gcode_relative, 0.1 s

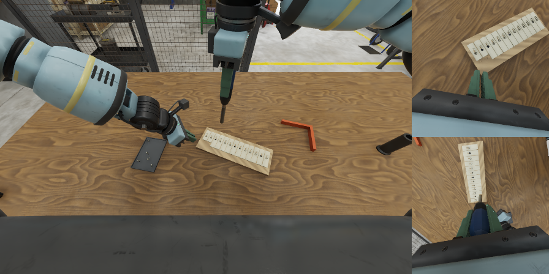R 488 -50 1062, 0 0 -100, -96 28 0, 28. L 501 53 828, 21 -51 -84, -92 -39 1, 6. Base. Head 0 55. Camera 198 0 1265, 57 0 -82, 0 -100 0

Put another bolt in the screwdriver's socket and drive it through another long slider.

T1 G91 G1 X0.0 Y0.0 Z0.0 A0.0 B0.0 C0.0 S0.0
T2 G91 G1 X-0.7 Y1.5 Z0.0 A0.5 B0.4 C1.5 S8.0
